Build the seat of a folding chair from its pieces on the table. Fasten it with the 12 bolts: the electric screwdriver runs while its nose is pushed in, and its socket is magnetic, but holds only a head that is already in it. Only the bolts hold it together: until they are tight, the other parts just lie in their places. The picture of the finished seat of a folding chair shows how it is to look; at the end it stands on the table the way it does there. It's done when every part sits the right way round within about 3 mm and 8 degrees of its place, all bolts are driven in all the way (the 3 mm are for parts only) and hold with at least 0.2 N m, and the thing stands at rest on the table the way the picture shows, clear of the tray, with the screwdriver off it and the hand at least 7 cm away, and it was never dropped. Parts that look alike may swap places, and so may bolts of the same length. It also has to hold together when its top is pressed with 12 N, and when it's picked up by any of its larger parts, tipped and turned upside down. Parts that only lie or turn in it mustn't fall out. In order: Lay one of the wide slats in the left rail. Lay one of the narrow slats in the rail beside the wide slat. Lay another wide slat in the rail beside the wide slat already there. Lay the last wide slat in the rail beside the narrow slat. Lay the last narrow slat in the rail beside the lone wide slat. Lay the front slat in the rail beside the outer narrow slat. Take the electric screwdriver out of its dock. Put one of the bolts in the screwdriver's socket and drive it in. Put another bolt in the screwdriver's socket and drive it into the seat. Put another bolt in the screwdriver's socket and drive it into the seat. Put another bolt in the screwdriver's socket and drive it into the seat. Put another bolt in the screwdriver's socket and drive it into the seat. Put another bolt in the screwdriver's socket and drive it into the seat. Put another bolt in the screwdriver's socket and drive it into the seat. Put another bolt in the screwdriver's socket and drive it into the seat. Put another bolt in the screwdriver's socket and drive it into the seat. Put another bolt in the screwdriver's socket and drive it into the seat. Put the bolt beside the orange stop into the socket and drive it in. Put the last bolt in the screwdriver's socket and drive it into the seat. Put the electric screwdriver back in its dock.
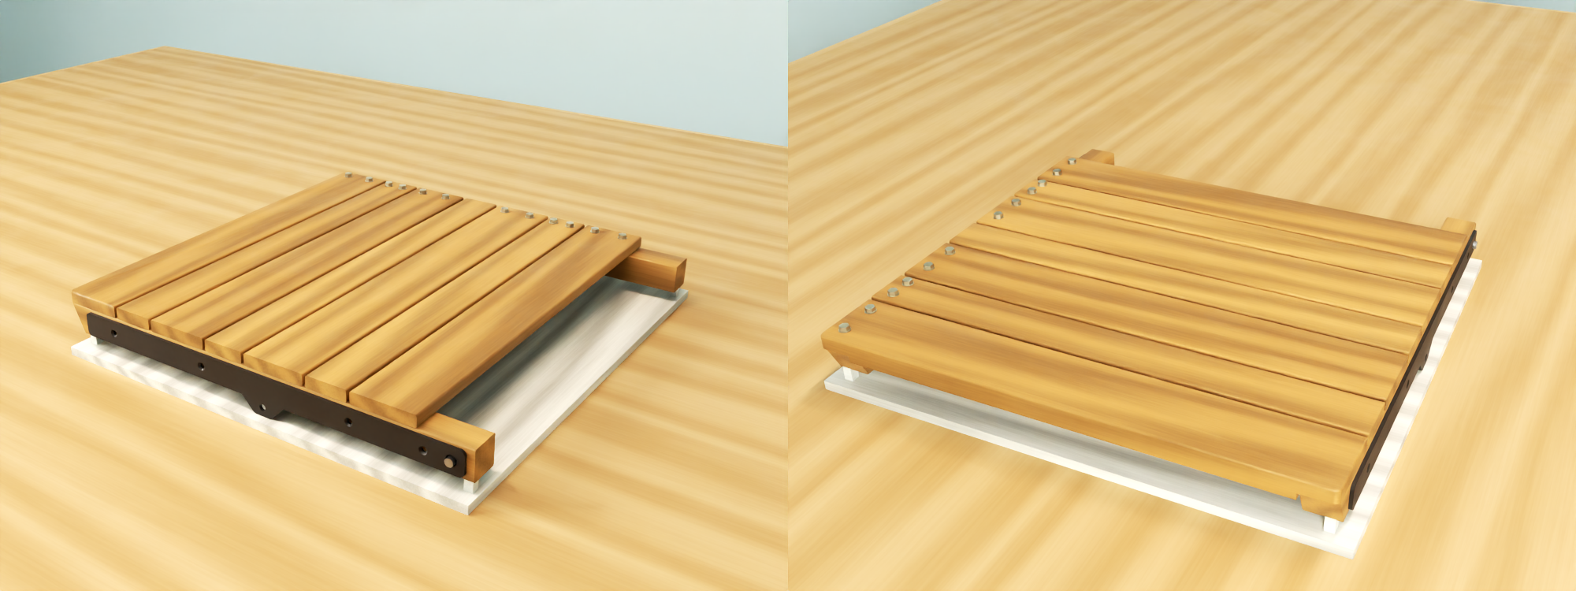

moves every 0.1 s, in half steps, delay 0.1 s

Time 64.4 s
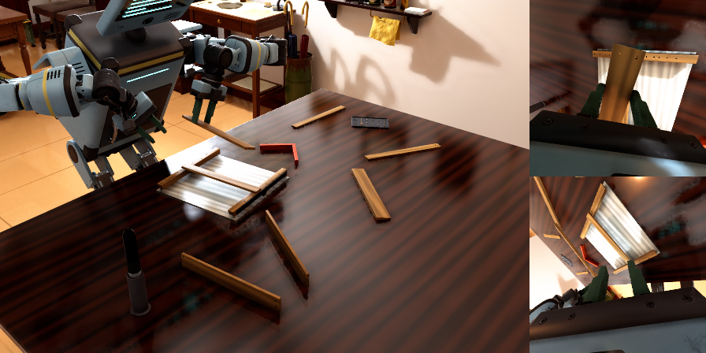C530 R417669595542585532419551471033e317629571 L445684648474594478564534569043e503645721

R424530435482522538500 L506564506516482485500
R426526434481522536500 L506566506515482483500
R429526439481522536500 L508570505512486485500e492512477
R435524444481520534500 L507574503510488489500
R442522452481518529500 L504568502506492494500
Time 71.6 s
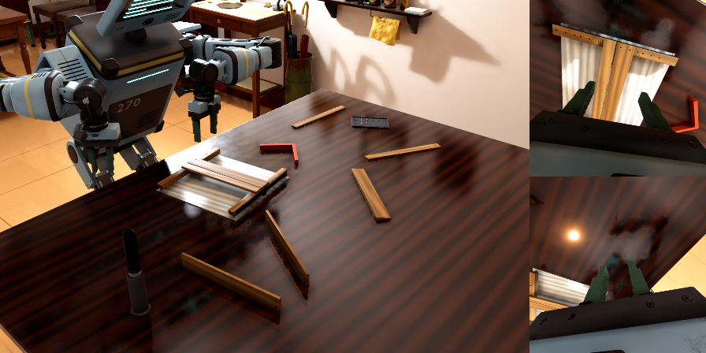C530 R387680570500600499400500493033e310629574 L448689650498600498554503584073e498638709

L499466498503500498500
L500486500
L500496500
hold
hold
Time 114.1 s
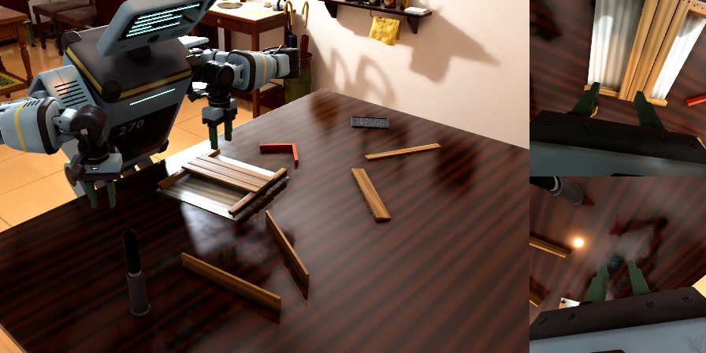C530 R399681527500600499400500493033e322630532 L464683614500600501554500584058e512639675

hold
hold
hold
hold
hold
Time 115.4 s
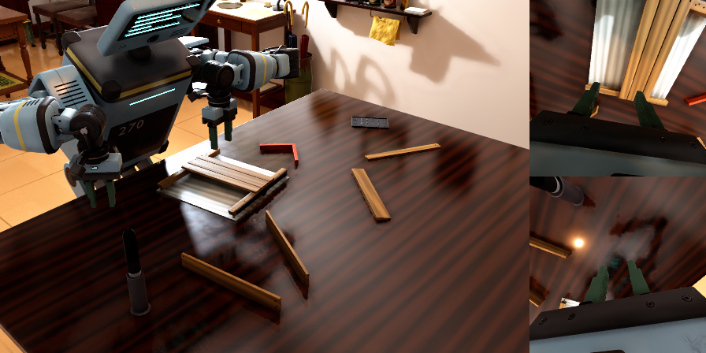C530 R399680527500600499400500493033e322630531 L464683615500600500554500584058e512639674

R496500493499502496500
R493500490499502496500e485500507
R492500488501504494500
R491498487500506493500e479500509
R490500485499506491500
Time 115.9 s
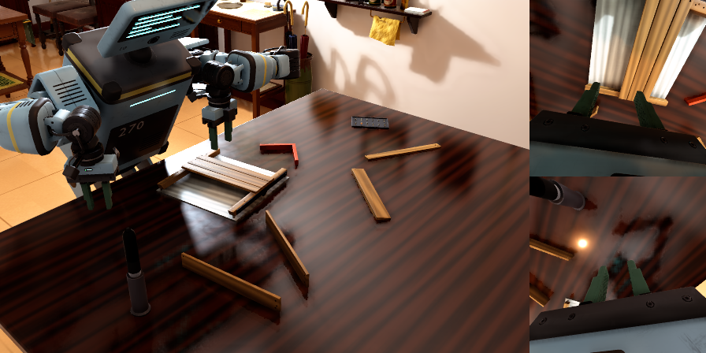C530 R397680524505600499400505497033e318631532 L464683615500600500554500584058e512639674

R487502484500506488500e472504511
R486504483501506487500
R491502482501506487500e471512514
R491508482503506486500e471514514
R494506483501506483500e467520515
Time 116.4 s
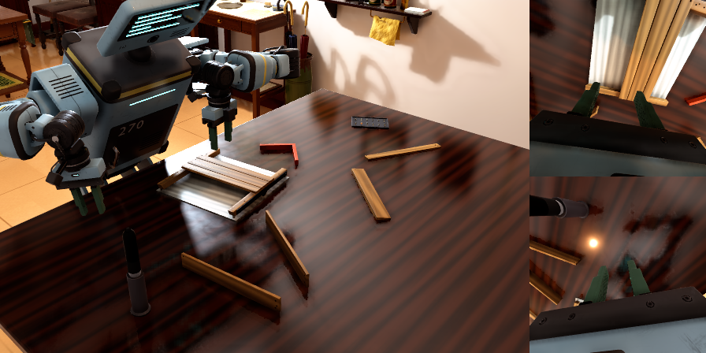C530 R394681520516599499401516503033e310634536 L464683615499600500554500584058e512640674

R496508483501506480500e468524514
R498512487503504479500
R504510488503504479500e474534512
R511514491503502479500
R518512495502500477500
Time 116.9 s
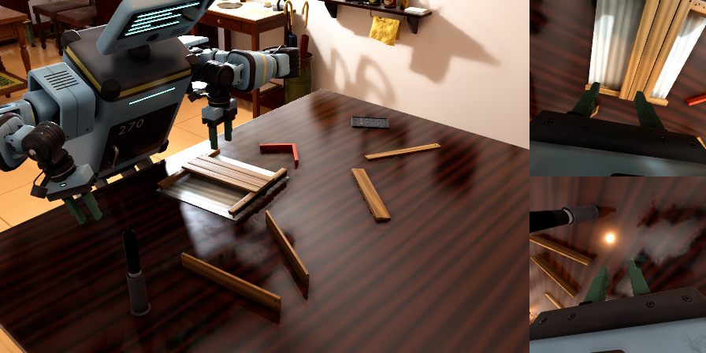C530 R394683516534594500406533507033e303641538 L464683615500600500554500584058e512639674

R523516499504500476500
R530512502505498475500e493548504
R537510505505496475500e500552500
R545508507503494475500e508554497 Le500498500
R551502512503492475500e512548497
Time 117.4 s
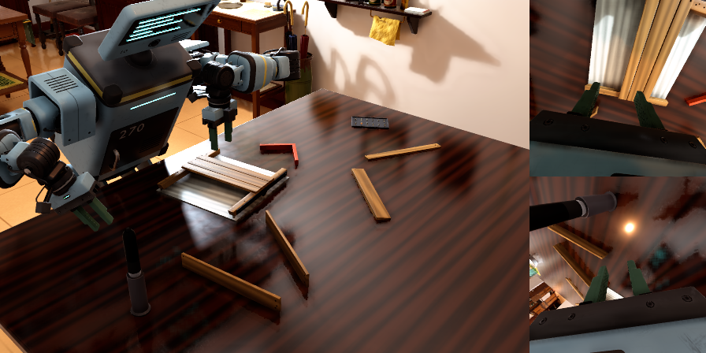C530 R402688517553585505415553507033e301652539 L464683615499600500554500584058e513641673

R562492519502490470500e520546494 Le500492500
R576478525500488467500e528542491
R587486531500486467500e537546488 Le501494502
R577500531501486476500e540540488
R562496526499488479500e534528490
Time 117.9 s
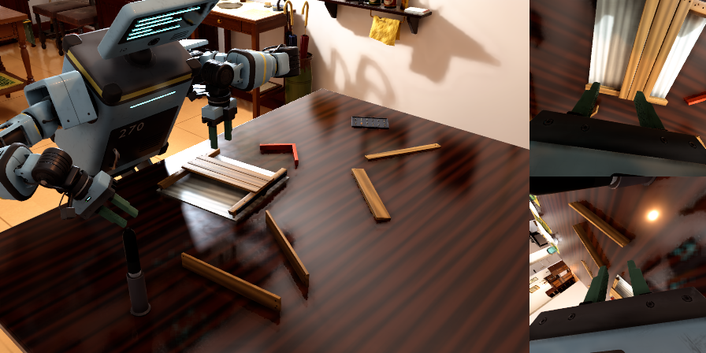C530 R418686522570570512429571500033e306664537 L464683615500600500554500584058e512638674

R558490531500488481500e535524487
R558486534498488482500e535520484
R554482532496488483500e533512485
R550486532497488485500e533510488
R546484530498488487500e531506489
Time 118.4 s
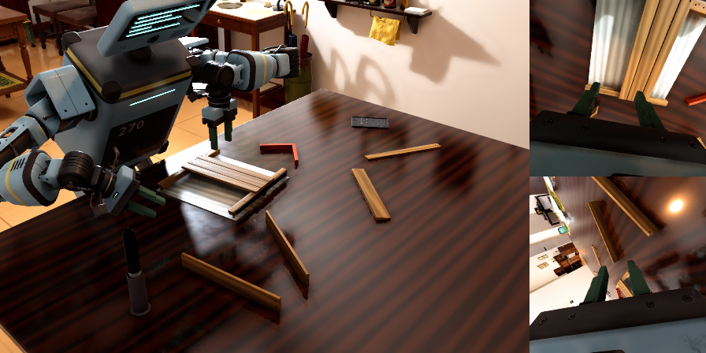C530 R433684531579558520442581491033e316670533 L464683615500600500554500584058e512639674

R539486527498490489500
R532486524497492492500e525504491
R527488523497492492500e520498490
R521490517497494492500
R516494513499496496500e512500497
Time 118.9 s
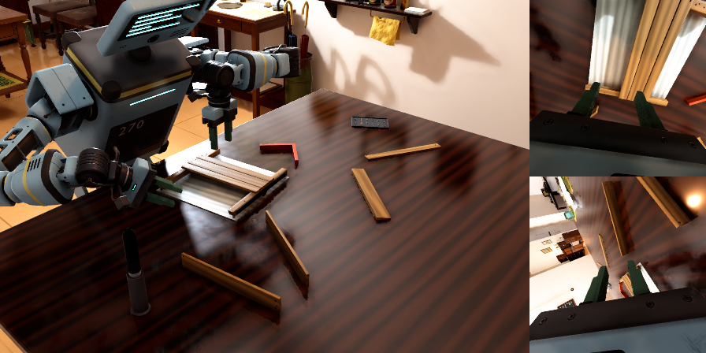C530 R443680538582552525451586485033e324671531 L464683615500600500554500584058e512638674

R511494510499498498500
R506498506499498498500
hold
hold
hold
hold
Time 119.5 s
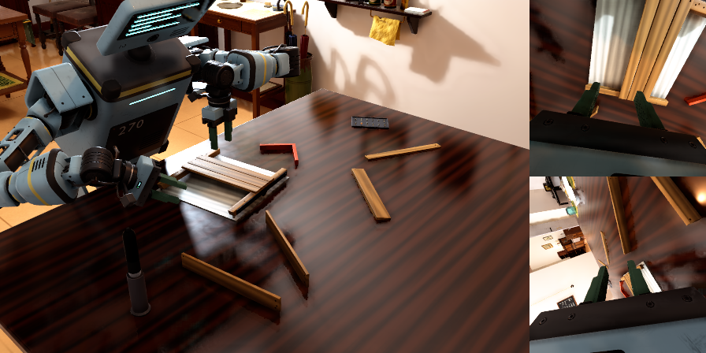C530 R445679540582550527453587483033e326672530 L464683615500600500554500584058e512638674

hold
L502502499
L504504495499502498500
L511508488497506499497
L524514475494512499507
L534520461493516497495
L542524451492518495500
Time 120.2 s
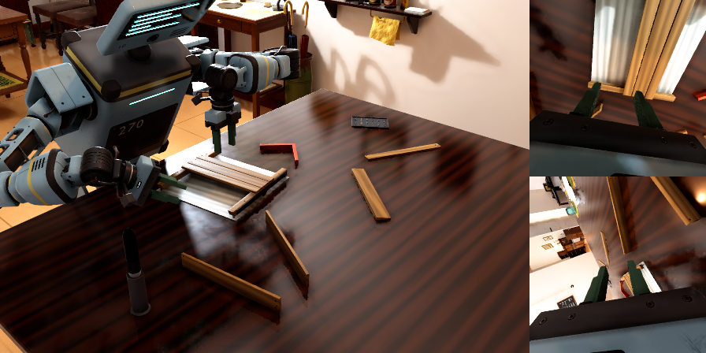C530 R445679540582550527453586483033e326672530 L468685611501600497560502580053e513640674

L543526446491520497496
L542528444490522495500
L541530442490522495496
L543530441491522494500
L546528442490522492495
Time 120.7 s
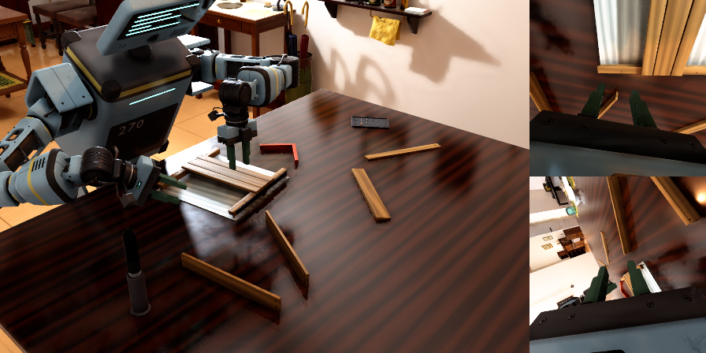C530 R445679539582550527453586483033e326672530 L481694594503599488576505565042e512646670

L547528441490522492500
L549526440490522492497
L546524439490522492500
L544526440489522490500
L544526440491520489500
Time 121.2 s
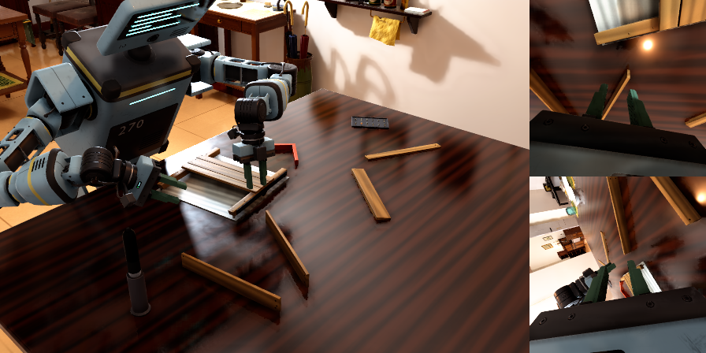C530 R445679539582550527453586483033e326672530 L492700580507598480587504549034e510650666

L543526446492520491500
L539524451493518493500
L533518459493514493500
L520512472494508494500
L510508486496504498500
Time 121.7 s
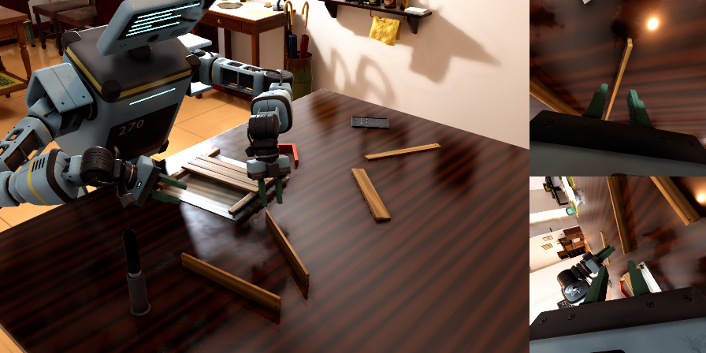C530 R445679539582550527453586483033e326672530 L503707566510596472594500534034e506654659

L503504493
hold
hold
hold
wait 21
L502504499
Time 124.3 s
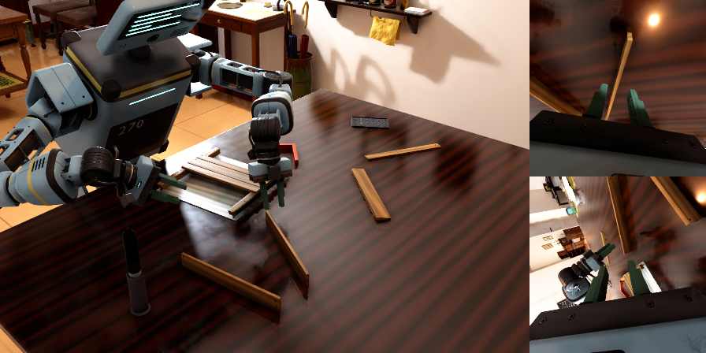C530 R445679539582550527453586483033e326672530 L503707566510595471594500534034e506655658

L501508497
L501518494
L502528492
L502540492
L502546489
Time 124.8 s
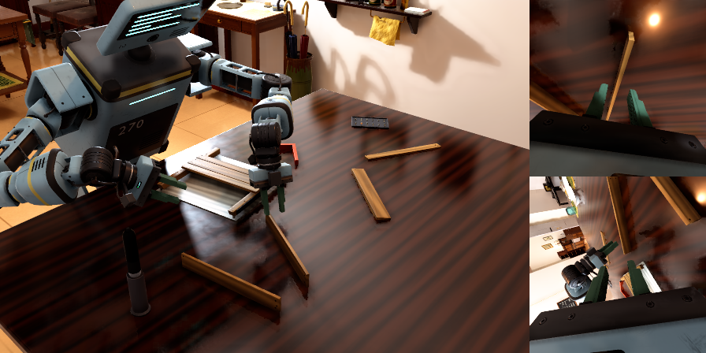C530 R445679539582550527453586483033e326672530 L504713564510595471594500534034e505658657

L504544488
L507536488
L506528491
L504520495
L501514497
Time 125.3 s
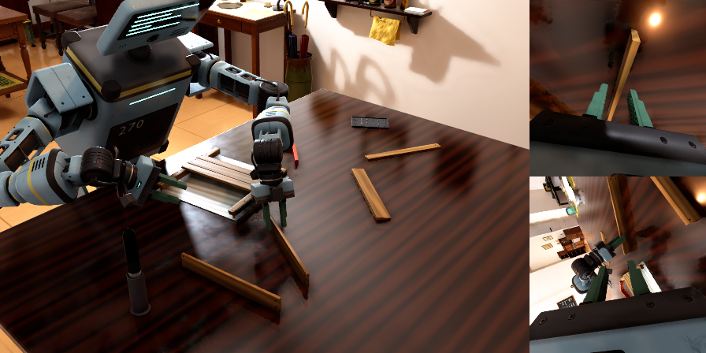C530 R445679539582550527453586483033e326672530 L505722561510595471594500534034e502662654

L501508497
hold
hold
L500500500500500500494
hold
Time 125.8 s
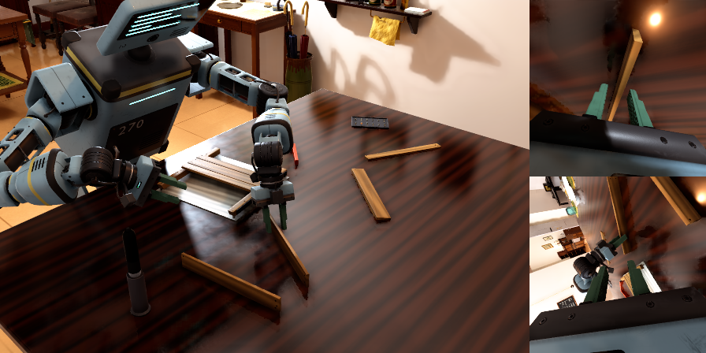C530 R445679539582550527453587483033e326672530 L505723561510595471594500534030e502663654

L500500500500500500494
hold
L500500500500500500494
hold
L500500500500500500494
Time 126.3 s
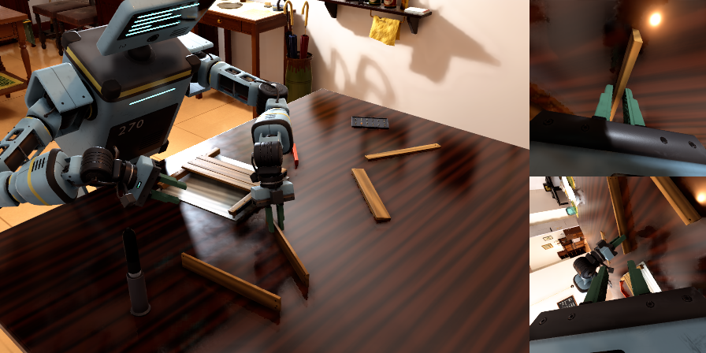C530 R445679539582550527453586483033e326672530 L505723561510595471594500534018e502663654

hold
L500500500500500500496
hold
L501500502500500500497
hold
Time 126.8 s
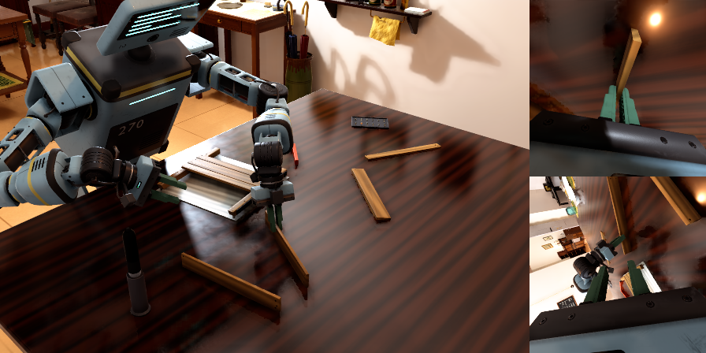C530 R445679539582550527453586483033e326672530 L505723561510595471594500534008e502663654

L500500500
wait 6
L500498500
L500492500
L500482500
L499470498
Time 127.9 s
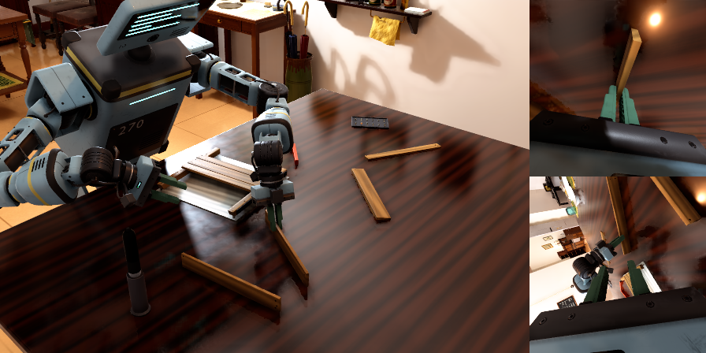C530 R445679539582550527453586483033e326672530 L505722561510595471594500534007e502662654

L497458499
L492442503498500501500
L481434508498500504500
L464438514497500509500
L444450517495502515500
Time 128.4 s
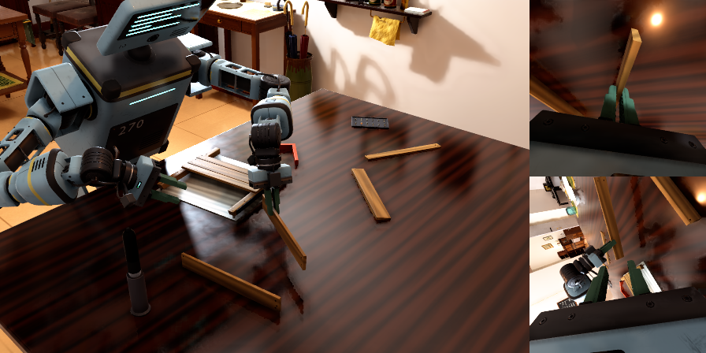C530 R445679539582550527453587483033e326672530 L502708562508595470594503534007e504656655

L428460521493502519500
L414466522493502522500
L409468526492500524500
L406468528490500525500
L404466529492502524500
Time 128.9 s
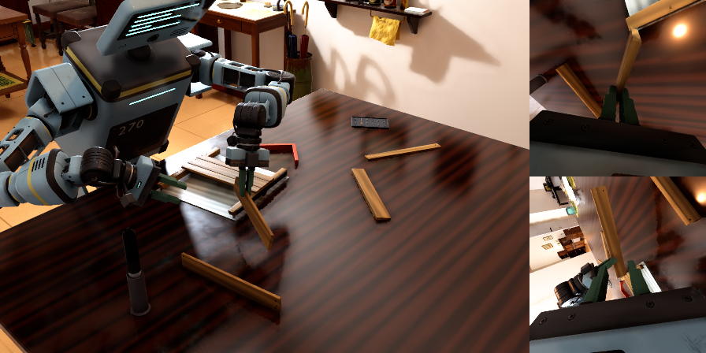C530 R445679539582550527453587483033e326672530 L478697569488592463591525532007e508656663

L406466528492502524500
L408466527492502524500e506504513
L414468525494502523500
L429472520494502520500
L447482513495502515500
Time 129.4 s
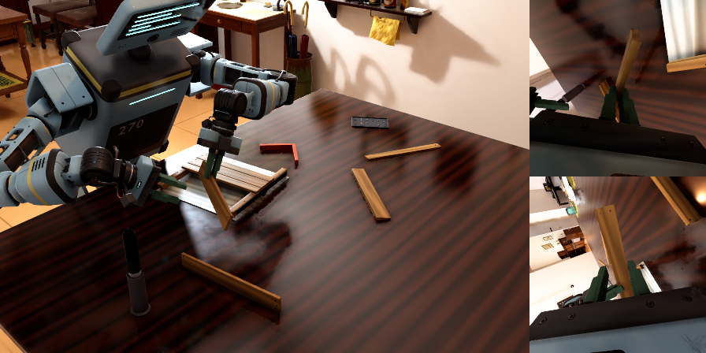C530 R445679539582550527453587483033e326672530 L456689575470585457585544528007e509657665

L468490509497502509500
L480494506499500506500
L489496502499500503500
L496498501
hold
